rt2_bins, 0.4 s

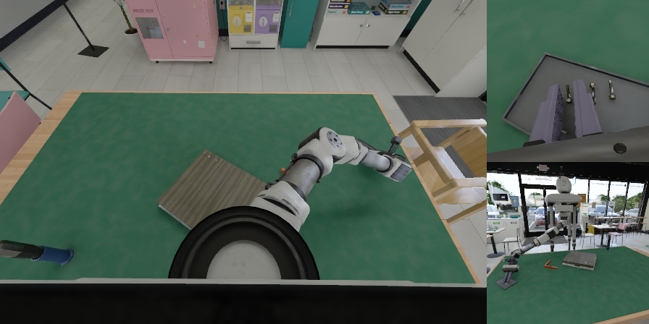R 743 -552 21, 80 -15 -58, -19 -98 0, 13. Base. Camera 239 1 705, 53 0 -85, 1 -100 0

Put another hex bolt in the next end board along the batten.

0 128 128 125 128 128 128 225 128 128 128
